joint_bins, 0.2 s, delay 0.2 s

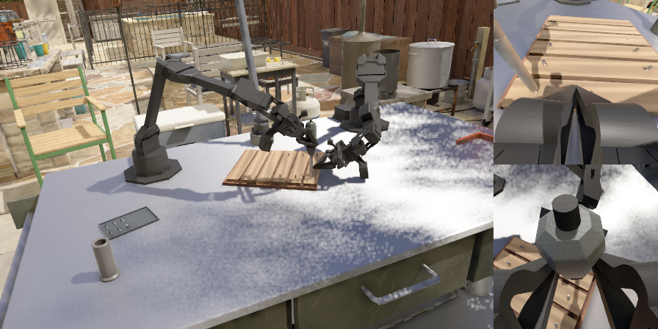R joints 43 26 80 40 43 -61, 430 -7 143, 11 70 -71, 99 -15 0, 31. L joints 35 48 68 57 77 -113, 395 31 36, -49 -65 -57, -80 60 0, 0. Camera 1384 -551 574, -86 29 -41, 35 93 -8

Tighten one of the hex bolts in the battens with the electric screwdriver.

128 128 128 128 128 128 103 128 128 128 128 128 128 0
